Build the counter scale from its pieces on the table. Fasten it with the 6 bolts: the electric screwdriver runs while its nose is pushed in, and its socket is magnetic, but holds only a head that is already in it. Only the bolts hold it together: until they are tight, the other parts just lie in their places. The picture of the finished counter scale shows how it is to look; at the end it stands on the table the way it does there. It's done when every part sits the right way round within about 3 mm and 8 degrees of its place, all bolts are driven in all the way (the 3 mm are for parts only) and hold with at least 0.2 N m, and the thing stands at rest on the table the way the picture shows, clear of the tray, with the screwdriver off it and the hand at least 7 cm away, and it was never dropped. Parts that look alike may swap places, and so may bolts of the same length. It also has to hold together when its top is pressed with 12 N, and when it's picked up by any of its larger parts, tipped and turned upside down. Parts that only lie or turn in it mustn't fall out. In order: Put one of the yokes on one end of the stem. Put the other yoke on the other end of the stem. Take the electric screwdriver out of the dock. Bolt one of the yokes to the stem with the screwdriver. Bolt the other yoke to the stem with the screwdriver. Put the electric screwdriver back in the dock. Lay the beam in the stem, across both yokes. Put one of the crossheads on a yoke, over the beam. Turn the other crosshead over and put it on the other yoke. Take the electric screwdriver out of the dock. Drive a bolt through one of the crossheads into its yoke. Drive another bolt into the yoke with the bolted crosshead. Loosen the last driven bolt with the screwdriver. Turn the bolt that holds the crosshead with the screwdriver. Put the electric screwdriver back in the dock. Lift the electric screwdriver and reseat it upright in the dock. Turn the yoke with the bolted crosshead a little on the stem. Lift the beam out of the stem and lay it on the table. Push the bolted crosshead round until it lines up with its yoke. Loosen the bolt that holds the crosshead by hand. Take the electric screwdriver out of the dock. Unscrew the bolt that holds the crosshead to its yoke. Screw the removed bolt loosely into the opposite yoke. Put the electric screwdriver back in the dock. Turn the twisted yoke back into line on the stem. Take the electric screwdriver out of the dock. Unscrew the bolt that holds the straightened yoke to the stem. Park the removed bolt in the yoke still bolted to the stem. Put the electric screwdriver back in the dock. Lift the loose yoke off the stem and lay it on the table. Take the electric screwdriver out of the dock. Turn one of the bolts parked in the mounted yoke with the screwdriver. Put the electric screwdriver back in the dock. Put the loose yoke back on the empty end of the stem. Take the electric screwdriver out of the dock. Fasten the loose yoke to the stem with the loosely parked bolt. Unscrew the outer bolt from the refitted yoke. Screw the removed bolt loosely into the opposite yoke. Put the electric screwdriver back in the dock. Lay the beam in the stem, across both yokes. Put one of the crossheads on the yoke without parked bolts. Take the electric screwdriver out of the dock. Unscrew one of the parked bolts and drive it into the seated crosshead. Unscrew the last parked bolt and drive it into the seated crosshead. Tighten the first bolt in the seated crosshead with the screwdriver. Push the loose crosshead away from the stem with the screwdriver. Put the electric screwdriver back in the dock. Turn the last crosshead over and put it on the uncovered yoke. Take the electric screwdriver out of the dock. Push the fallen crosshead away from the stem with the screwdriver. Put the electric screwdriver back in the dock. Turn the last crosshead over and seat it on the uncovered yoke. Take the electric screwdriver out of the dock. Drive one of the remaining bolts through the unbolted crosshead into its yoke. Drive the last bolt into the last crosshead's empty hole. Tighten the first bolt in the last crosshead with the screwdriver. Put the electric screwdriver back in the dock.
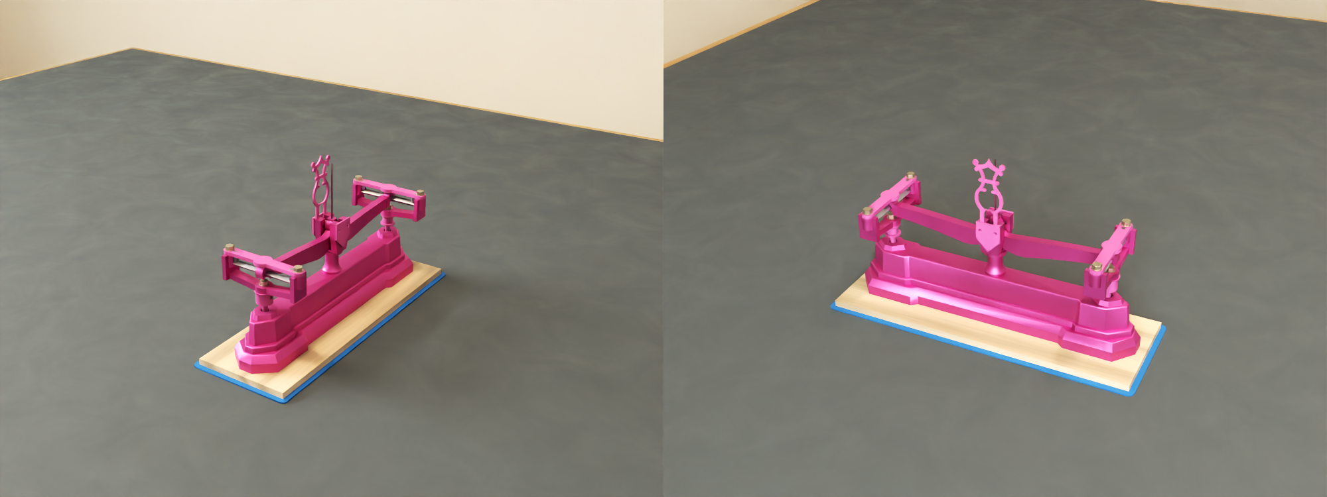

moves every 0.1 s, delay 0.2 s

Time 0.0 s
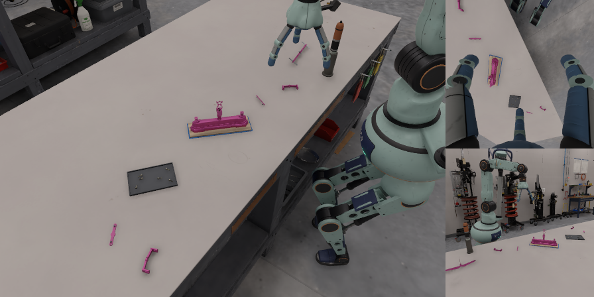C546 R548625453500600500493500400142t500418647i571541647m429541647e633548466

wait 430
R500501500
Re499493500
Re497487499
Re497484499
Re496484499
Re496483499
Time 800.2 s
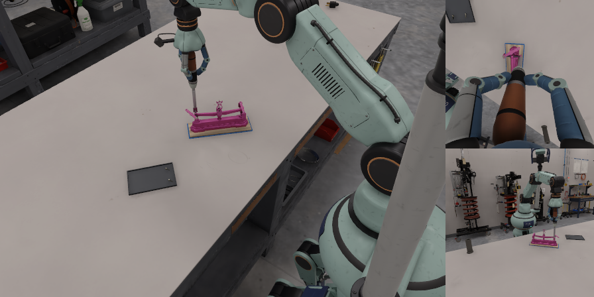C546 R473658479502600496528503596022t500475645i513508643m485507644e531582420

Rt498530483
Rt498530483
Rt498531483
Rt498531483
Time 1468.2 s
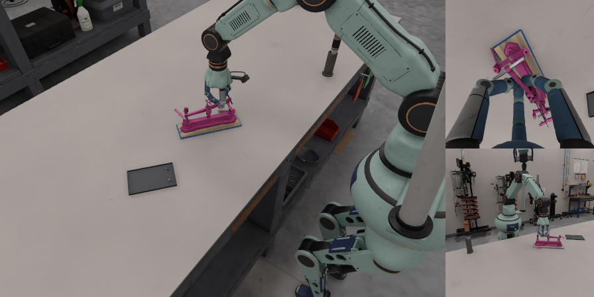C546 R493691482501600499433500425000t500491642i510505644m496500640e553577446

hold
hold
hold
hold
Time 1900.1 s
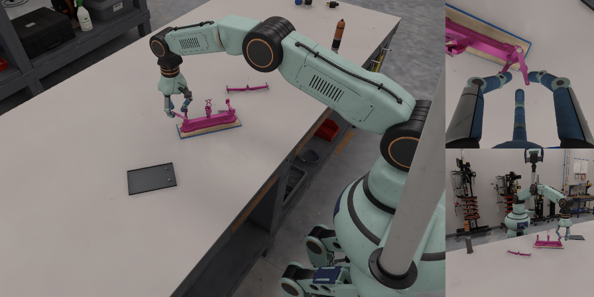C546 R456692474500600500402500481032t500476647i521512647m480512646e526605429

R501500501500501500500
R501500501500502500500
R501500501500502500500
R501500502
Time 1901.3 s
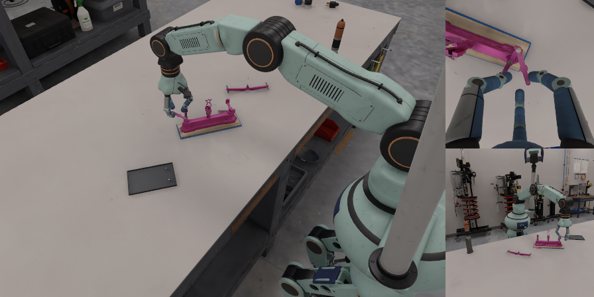C546 R456692475500600500401500485032t500476647i521512646m480512646e526605429

hold
hold
hold
hold
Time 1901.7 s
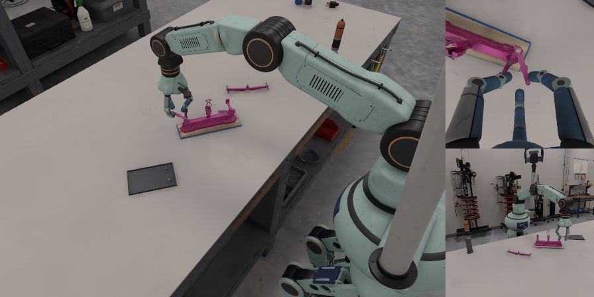C546 R456692475500600500401500485032t500476647i521512647m480512646e526605429

hold
hold
hold
Ri493495497
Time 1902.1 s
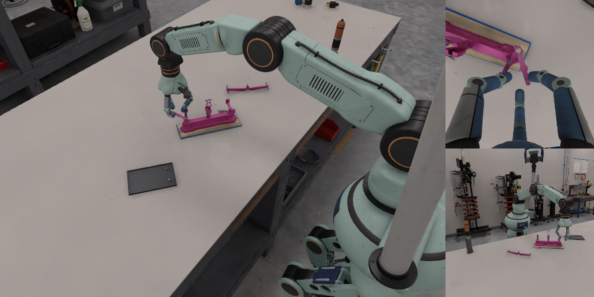C546 R456692475500600500401500485032t500476647i521512647m480512646e526605429

hold
hold
Ri493494498
hold
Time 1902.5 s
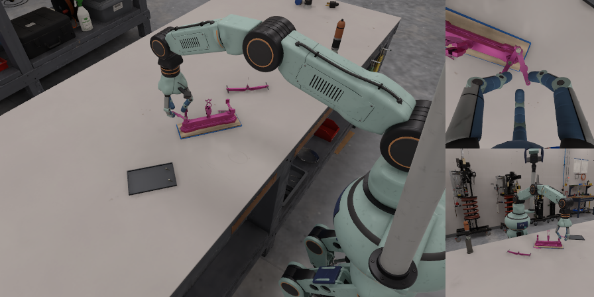C546 R456692475500600500401500485032t500476647i521512646m480512646e526605429

hold
hold
hold
Ri493494497
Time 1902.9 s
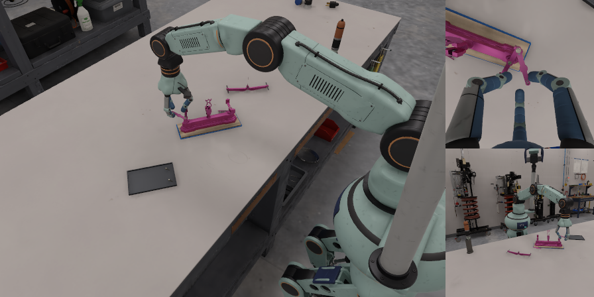C546 R456692474500600500401500485032t500476647i521512647m480512646e526605429

hold
hold
hold
hold
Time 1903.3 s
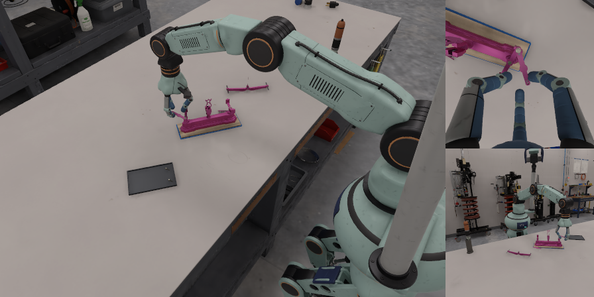C546 R456692474500600500401500485032t500476647i521512647m480512646e526605429

Ri493494496
hold
hold
Ri494495497
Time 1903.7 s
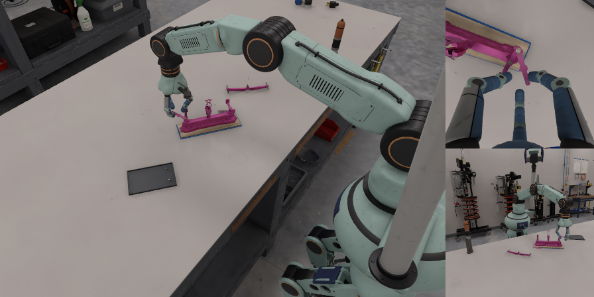C546 R456692474500600500401500485032t500476647i521512647m480512646e526605429

hold
hold
hold
hold
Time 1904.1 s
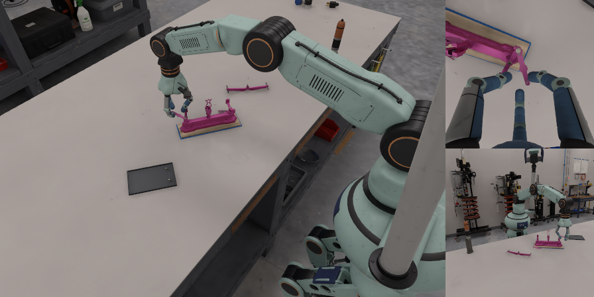C546 R456692474500600500401500485032t500476647i521512646m480512646e526605429

hold
hold
hold
hold
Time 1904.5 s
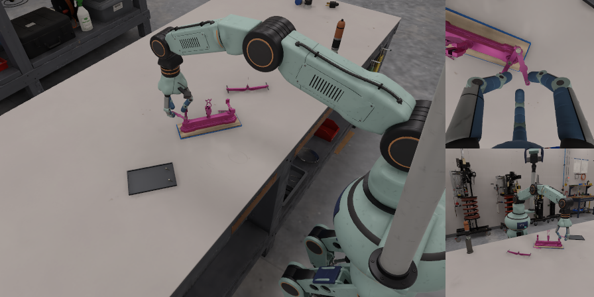C546 R456692475500600500401500485032t500476647i521512646m480512646e526605429

hold
hold
hold
hold
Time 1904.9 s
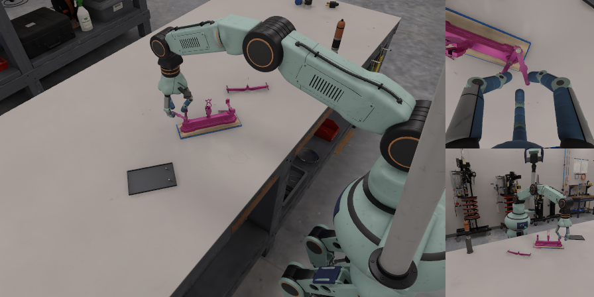C546 R456692475500600500401500485032t500476647i521512646m480512646e526605429

hold
hold
hold
hold
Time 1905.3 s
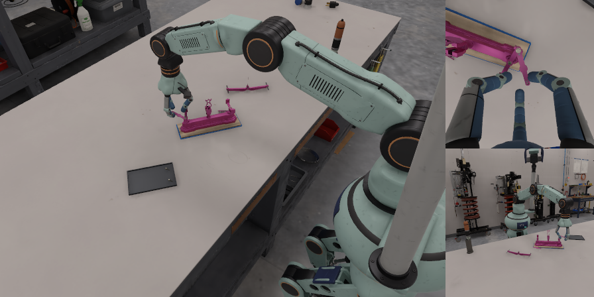C546 R456692475500600500401500485032t500476647i521512646m480512646e526605429

hold
hold
hold
hold
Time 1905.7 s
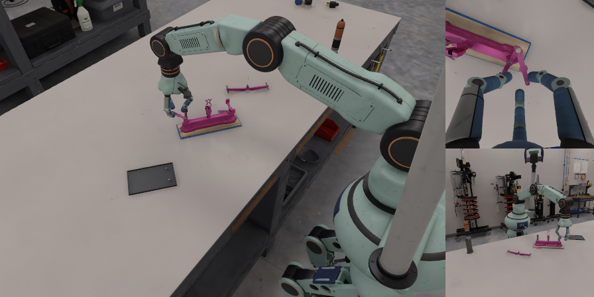C546 R456692475500600500401500485032t500476647i521512646m480512646e526605429

hold
hold
hold
hold
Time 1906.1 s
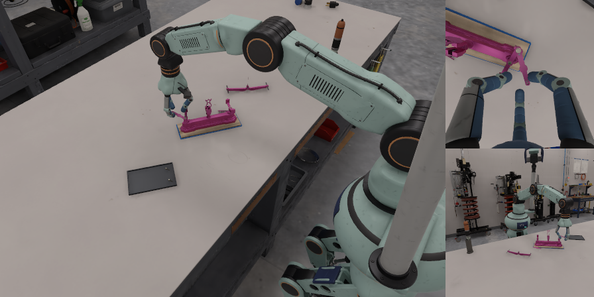C546 R456692475500600500401500485032t500476647i521512646m480512646e526605429

hold
hold
Ri494495498
hold
